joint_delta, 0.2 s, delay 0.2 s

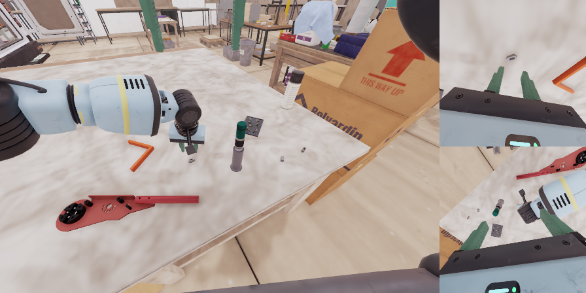R joints 155 1 -81 56 -66 115 -117, 498 7 434, 0 0 -100, 0 100 0, 110. L joints 133 14 -114 82 91 -71 64, 601 79 78, 21 10 -97, 6 99 12, 37. Torso joints 345. Base. Head -4 46. Camera 215 -6 487, 69 -5 -72, -8 -100 0

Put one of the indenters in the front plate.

R507497501491501505496500 L480506538450555468124500 T495 B500500500
